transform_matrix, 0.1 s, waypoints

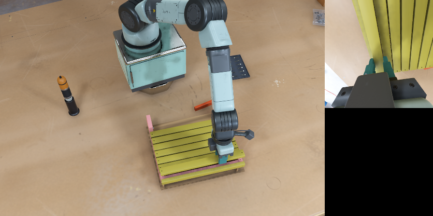R 540 82 101, 1 3 -100, -99 13 0, 26. Camera 1105 -281 1219, -60 17 -78, 33 94 -5
matrix: -0.133 -0.991 0.006 0.540 -0.991 0.133 0.034 0.082 -0.034 -0.001 -0.999 0.101; gripper: 0.026

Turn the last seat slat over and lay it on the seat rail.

matrix: -0.130 -0.991 0.004 0.541 -0.991 0.130 0.031 0.082 -0.032 0.000 -1.000 0.100; gripper: 0.000
